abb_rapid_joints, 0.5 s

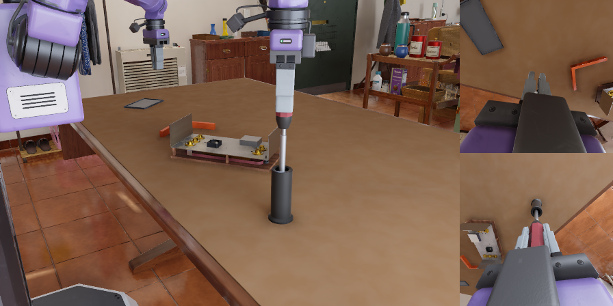R joints 162 9 -38 101 24 -70 16, 409 -507 987, 0 1 -100, -62 -79 -1, 28. L joints 158 44 15 108 -28 -79 59, 471 328 943, -1 0 -100, 20 -98 0, 9. Torso joints 662. Base. Camera -7 -1072 1155, 45 82 -35, 88 -48 -2
T_ROB_R: MoveAbsJ [162.3,9.1,-38.1,101.1,24.3,-70.2,16.2], vmax, fine, tool0;
T_ROB_R: g_MoveTo 28.3;
T_ROB_L: MoveAbsJ [158.1,43.6,14.7,108.0,-28.4,-79.1,59.0], vmax, fine, tool0;
T_ROB_L: g_MoveTo 9.4;
Set_torso [662.2];
Set_base [0.0,0.0,0.0];

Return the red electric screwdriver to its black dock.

T_ROB_R: MoveAbsJ [157.3,11.7,-37.1,104.5,22.3,-59.3,11.5], vmax, fine, tool0;
T_ROB_R: g_MoveTo 0.0;
T_ROB_L: g_MoveTo 9.7;
